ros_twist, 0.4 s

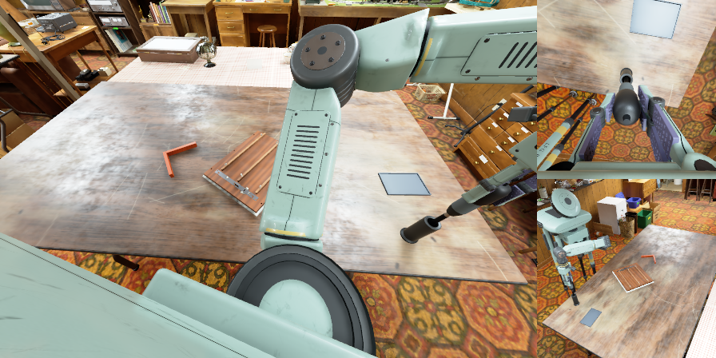R 536 -316 998, 0 0 -100, 44 -90 0, 36. Base. Head 19 53. Camera 226 24 1293, 56 19 -80, 32 -95 0

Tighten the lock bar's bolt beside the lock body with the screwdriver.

twist: {linear: {x: -0.004, y: 0.056, z: 0.134}, angular: {x: 0.00, y: 0.00, z: 0.00}}
gripper: {position: 0.000}
cmd_vel: {linear: {x: 0.000, y: 0.000}, angular: {z: 0.000}}
head: {pan: 0.00, tilt: 0.00}
